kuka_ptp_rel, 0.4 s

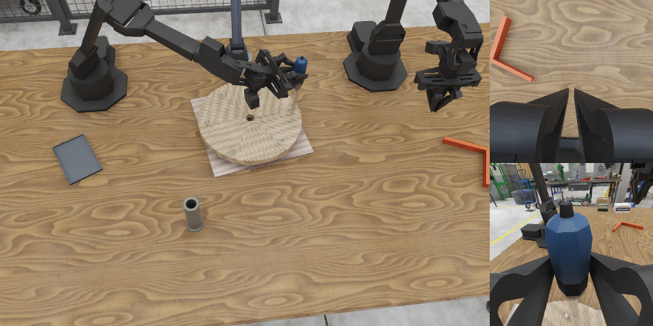R joints 60 32 72 75 45 90, 258 146 968, -27 90 -34, 96 29 0, 31. L joints 0 -7 103 0 78 0, 400 469 957, 10 0 -100, -1 -100 -1, 6. Camera 1031 -111 1744, -54 8 -84, 11 99 2

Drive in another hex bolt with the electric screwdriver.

R: PTP_REL {A1 0.00, A2 -0.49, A3 -0.42, A4 -0.77, A5 0.25, A6 0.96}
R: GRIP(21.2)
L: GRIP(6.3)
